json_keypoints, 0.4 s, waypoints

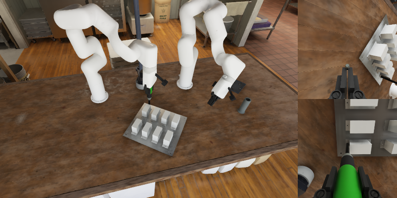R 262 -3 952, 0 0 -100, 79 -61 0, 34. L 375 370 873, 31 -59 -74, 11 -75 65, 2. Camera 989 -172 1624, -68 16 -71, 22 98 0
{"right": {"points": [262.3, -3.0, 1072.4, 240.7, 13.2, 952.4, 283.7, -20.2, 952.5]}, "left": {"points": [337.6, 440.7, 961.8, 376.0, 361.5, 879.6, 373.5, 377.8, 865.6]}}

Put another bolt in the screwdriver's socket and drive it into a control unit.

{"right": {"points": [262.2, -5.0, 1066.5, 254.2, 1.2, 946.5, 270.0, -11.1, 946.5]}, "left": {"points": [369.7, 402.8, 952.4, 397.2, 314.0, 875.8, 403.1, 328.6, 863.6]}}
